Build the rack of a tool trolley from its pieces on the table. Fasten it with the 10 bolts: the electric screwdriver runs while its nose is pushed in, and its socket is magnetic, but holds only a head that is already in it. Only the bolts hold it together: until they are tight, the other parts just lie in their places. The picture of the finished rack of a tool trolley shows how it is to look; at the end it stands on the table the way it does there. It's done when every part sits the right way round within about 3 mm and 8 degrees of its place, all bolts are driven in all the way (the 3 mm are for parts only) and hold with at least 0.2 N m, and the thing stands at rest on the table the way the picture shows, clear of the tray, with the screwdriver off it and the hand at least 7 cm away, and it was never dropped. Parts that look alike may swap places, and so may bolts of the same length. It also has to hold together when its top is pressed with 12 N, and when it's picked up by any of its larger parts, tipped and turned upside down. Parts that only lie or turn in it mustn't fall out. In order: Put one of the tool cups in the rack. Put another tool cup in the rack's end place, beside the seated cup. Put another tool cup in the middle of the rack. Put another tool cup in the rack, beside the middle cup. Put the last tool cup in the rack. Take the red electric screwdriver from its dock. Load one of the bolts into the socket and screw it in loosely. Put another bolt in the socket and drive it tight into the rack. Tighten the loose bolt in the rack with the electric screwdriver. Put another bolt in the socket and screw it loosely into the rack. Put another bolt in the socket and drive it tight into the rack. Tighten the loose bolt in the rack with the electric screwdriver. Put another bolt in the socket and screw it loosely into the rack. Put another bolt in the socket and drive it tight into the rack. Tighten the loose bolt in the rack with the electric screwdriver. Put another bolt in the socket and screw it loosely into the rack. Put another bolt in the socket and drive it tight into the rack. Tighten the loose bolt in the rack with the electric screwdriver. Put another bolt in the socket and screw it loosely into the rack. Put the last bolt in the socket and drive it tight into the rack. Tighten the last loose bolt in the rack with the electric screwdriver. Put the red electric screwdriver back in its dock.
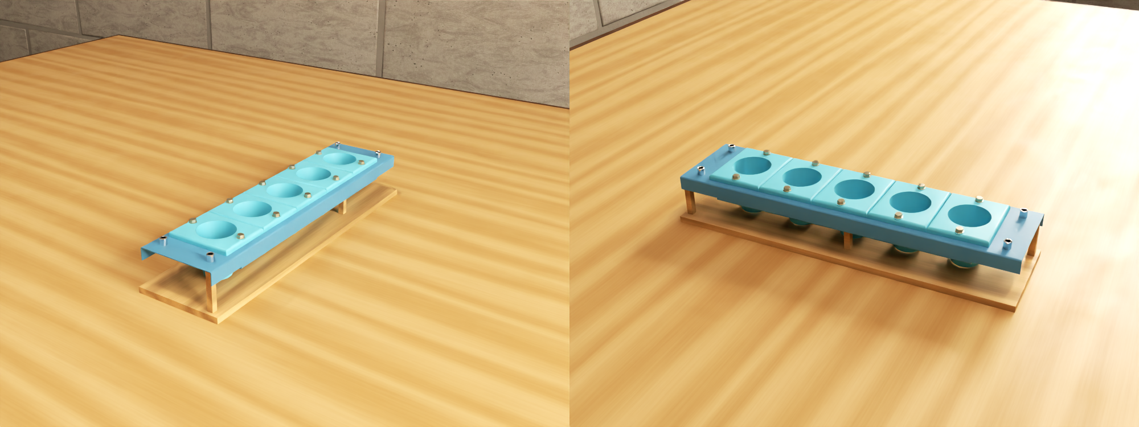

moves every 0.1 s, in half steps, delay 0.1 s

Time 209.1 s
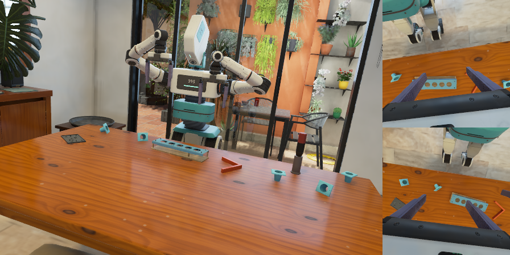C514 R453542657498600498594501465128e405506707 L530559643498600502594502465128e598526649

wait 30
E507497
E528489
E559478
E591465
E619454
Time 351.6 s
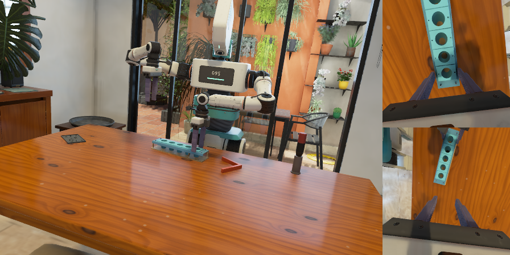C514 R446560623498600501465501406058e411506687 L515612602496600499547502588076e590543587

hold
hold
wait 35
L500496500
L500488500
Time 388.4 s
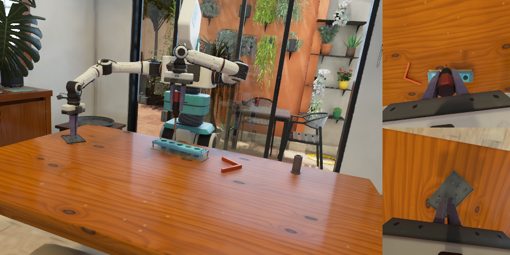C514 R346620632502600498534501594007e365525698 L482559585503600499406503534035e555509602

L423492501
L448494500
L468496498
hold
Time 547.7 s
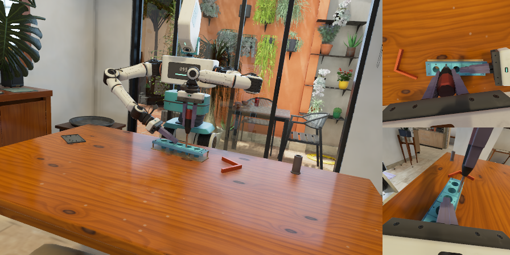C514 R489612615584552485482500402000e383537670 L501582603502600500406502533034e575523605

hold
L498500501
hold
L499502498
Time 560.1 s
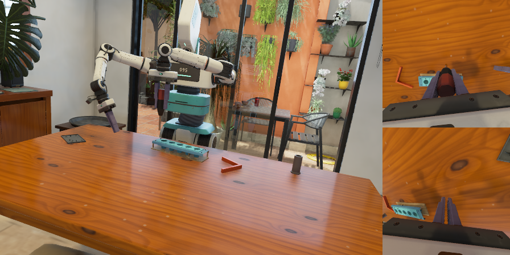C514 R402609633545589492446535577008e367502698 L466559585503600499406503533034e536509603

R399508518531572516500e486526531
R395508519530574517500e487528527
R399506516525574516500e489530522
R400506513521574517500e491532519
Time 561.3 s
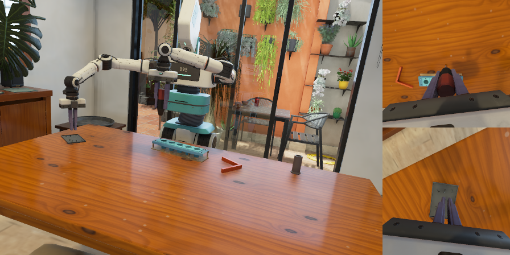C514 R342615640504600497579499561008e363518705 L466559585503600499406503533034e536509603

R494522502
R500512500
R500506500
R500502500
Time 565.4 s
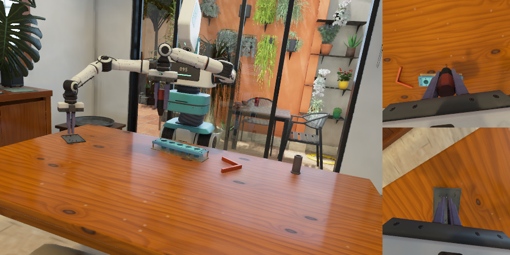C514 R338621640501600497584501554008e363520704 L466559585503600499406503533034e536509603

R502506499500490500500
R502508501500488500497
R502510501500488500500
R502510499500490500500
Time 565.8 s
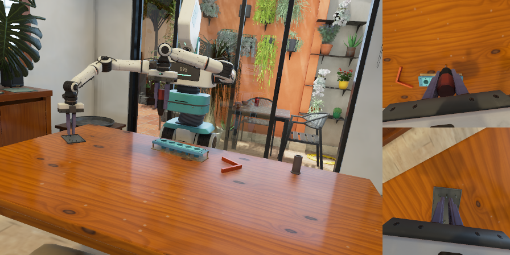C514 R339622640501600497581501559013e363520703 L466559585503600499406503533034e536509603

R502510499500492500507
R500510500
R500508500
R500506500
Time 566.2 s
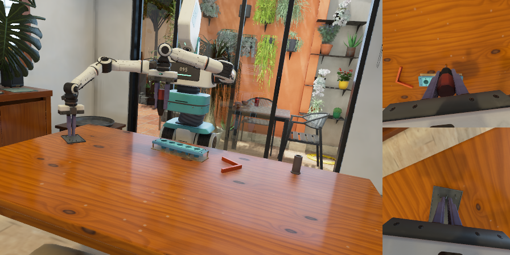C514 R339624640501600497577501564010e363521703 L466559585503600499406503533034e536509603

R500506500
R500506500
R501506502
R501504502
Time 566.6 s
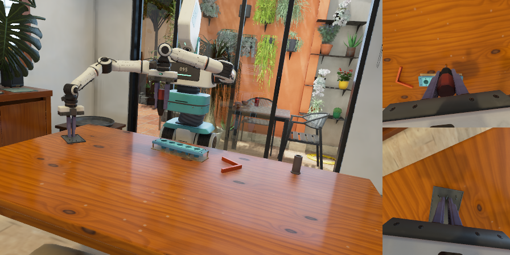C514 R339626640501600497577501564010e364522702 L466559585503600499406503533034e536509603

R500504500
R500504500500500500490
hold
hold
hold
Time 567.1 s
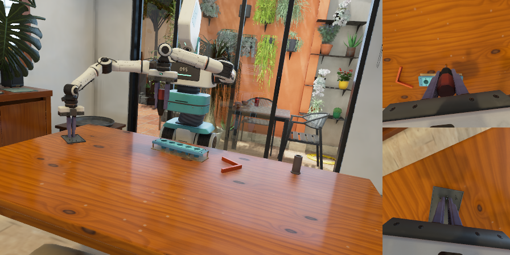C514 R339626640501600497577501564010e364522702 L466559585503600499406503533034e536509603

R501504502
hold
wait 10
R501498502
R501490502
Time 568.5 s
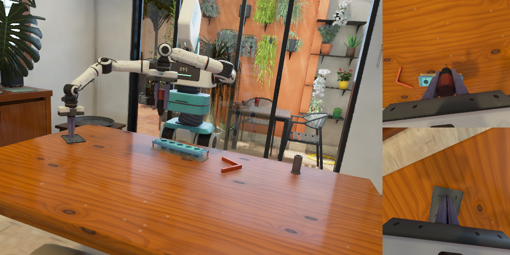C514 R339626640501600497577501564002e364522702 L466559585503600499406503533034e536509603

R504476499499496498500
R513464496499490496500
R531464485493474491500
R552470477489458484500
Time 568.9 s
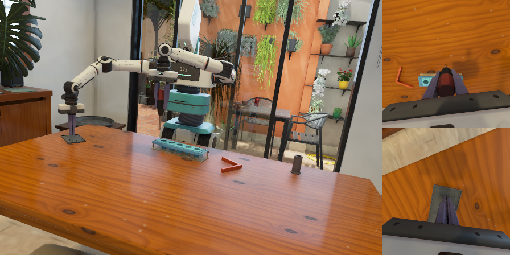C514 R340621640502600497575501566002e363520704 L466559585503600499406503533034e536509603

R572480467482442480500
R589488461477430475500
R593492460473428476500
R589492463469430479500
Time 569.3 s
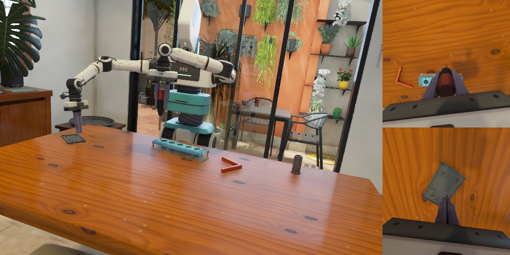C514 R356616634519597489541502591002e363521706 L466559585503600499406503533034e536509603

R589492463464430481500
R593492462457428481500
R595492461452430484500
R594490459448432485500
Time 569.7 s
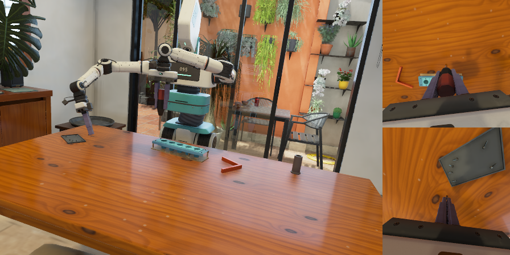C514 R375614627542589480490526596002e363525706 L466559585503600499406503533034e536509603

R594488459445434488500
R593488460441438489500e504528493
R593488462438442492500 Le500498500
R593484462434446494500
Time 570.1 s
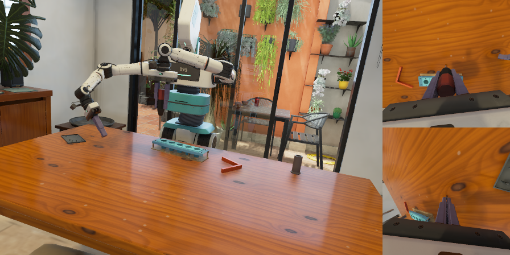C514 R396613618561574472453562562002e364531705 L466559585503600499406503533034e536509603

R593486462430448495500
R591490462426452496500
R591486460425458498500
R591484460423462499500
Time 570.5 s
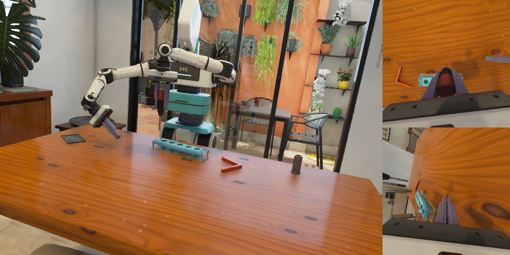C514 R413611610575558467442581510002e367540701 L466559585503600499406503533034e537509603

R591484460419466500500
R591486462418472502500
R587486463419478502500
R582484465421482501500
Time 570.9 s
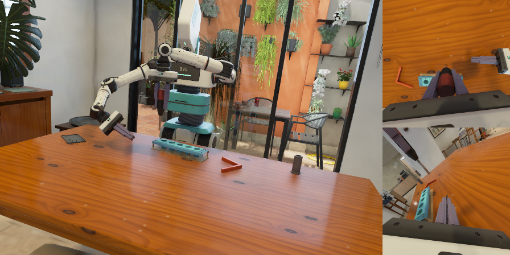C514 R436607598586533461449563441002e374555697 L466559585503600499406503533034e537509603

R580484465424488503500
R580484467428492503500
R573488471443496504500
R563490474459498503500
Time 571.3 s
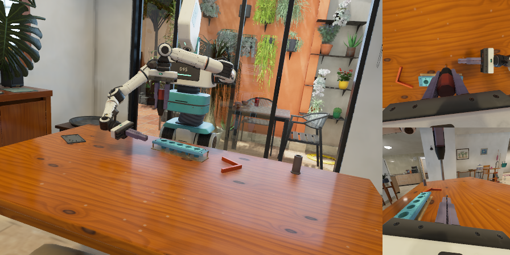C514 R454603589590510458457519412002e387569691 L466559585503600499406503533034e537509603

R550492478478500502500
R538494481492500500500
R525496487
R516498491
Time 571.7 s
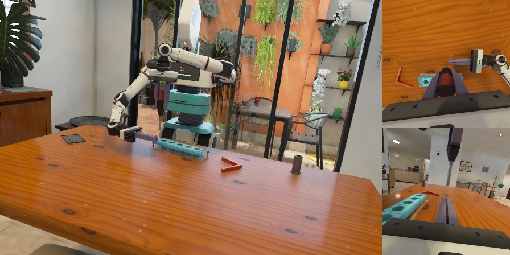C514 R465601584590502457457500410002e396574686 L466559585503600499406503533034e536509603

R510498497
hold
hold
hold
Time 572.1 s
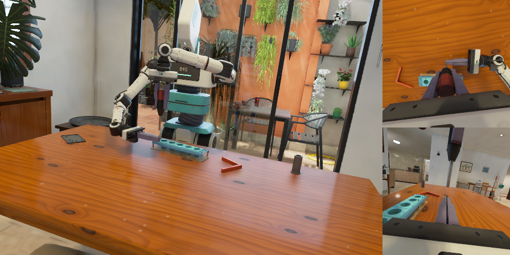C514 R468601582590503457457500410002e397574685 L466559585503600499406503533034e537509603

R500500500
R500500500500500500509
hold
hold
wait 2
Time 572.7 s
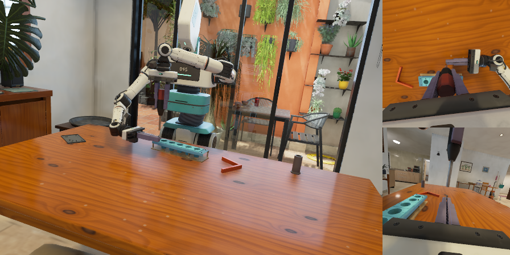C514 R468601582590503457457500410002e397574685 L466559585503600499406503533034e537509603

hold
hold
R500500500
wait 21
L500502500
L498510499
L496518499
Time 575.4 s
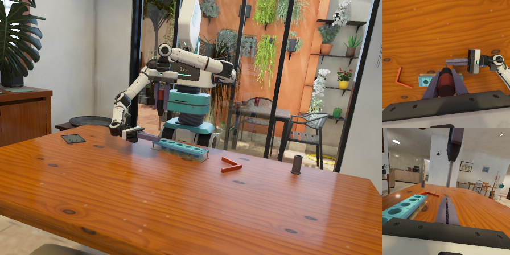C514 R468601582590503457457500410002e397574685 L466559585503600499406503533034e537509603

L496520499
L498516499
L499510498
R500498500 L500504500
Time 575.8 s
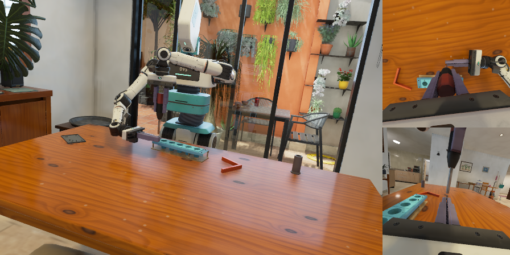C514 R468601582590503457457500410002e397574685 L465564585503600499406503533034e536511603

L500504500
L500506500
L500506500
L500506500
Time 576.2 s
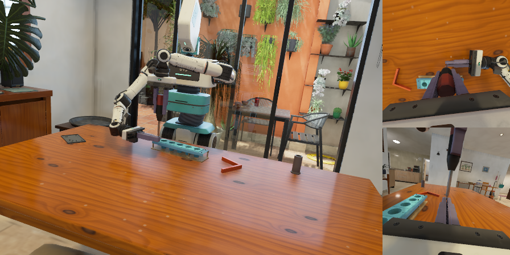C514 R468601582590503457457500410002e397574685 L465565585503600499406503533034e536512603

L500508500
R500496500499500498509 L500510500
hold
hold
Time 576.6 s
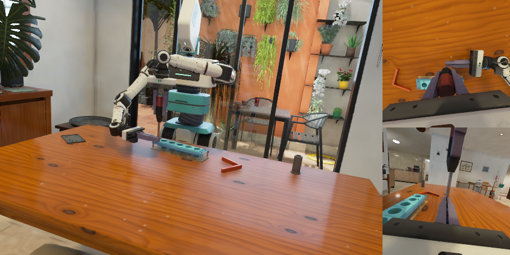C514 R468601582590503457457501410003e397574685 L465567585503600499406503533034e536513603

L502500501
L504498501
L504496499
L504496499
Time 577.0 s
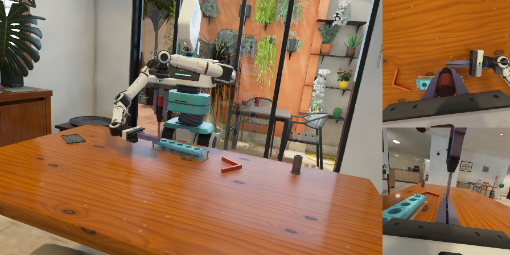C514 R468601582590503457457501410003e397574685 L466566585502600499406502533034e537513603

L502500499
L500504500
L500506500
L500508500
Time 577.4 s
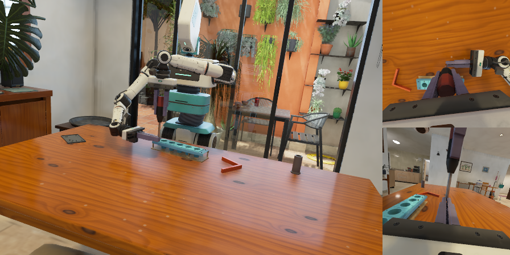C514 R468601582590503457457501410003e397574685 L466567584502600499406502533034e537513603

L500508500
L502508499
hold
hold
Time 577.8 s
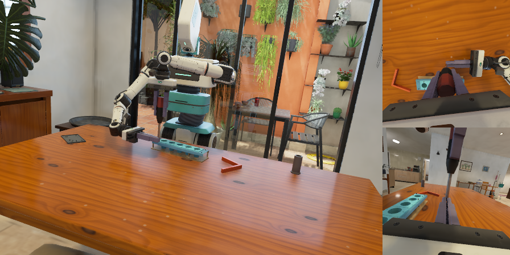C514 R468601582590503457457501410003e397574685 L466568584502600500406502533034e537513603

hold
hold
hold
L501504502
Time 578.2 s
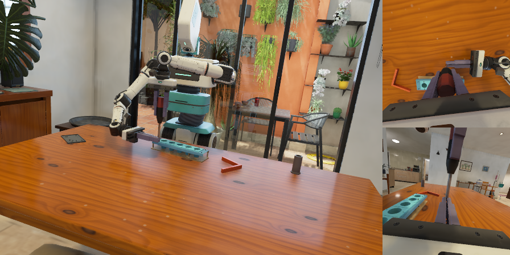C514 R468601582590503457457501410003e397574685 L466568584502600500406502533034e537513602

hold
hold
hold
L502504499
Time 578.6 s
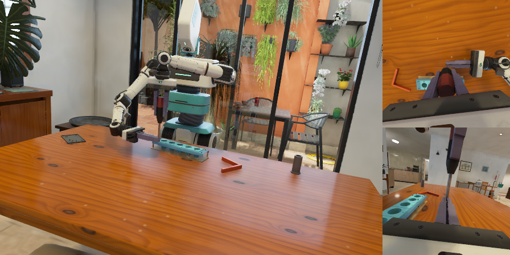C514 R467601582590503457457501410003e397574685 L466568584502600499406503533034e537513603

hold
R501496502
R500500500500500500500 L501498502
R500498500
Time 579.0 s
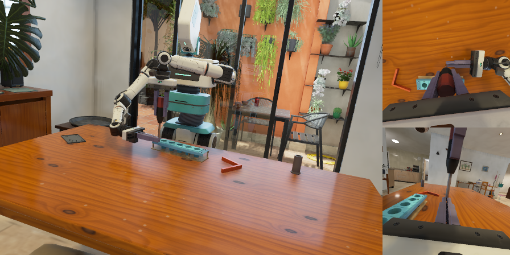C514 R468601582590503457457501410003e397574685 L466568584503600500406503533034e537513603

hold
L500502500
hold
hold
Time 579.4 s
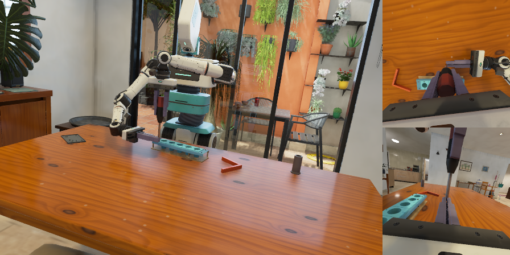C514 R468601582590503457457501410003e397574685 L466567584503600499406503533034e537513603

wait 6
R500498500500500500515
R500498500500500500513
hold
hold
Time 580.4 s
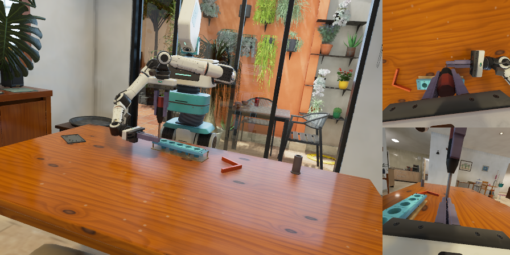C514 R468601582590504457457501410003e397574685 L466568584503600499406503533034e537513603

hold
hold
hold
hold
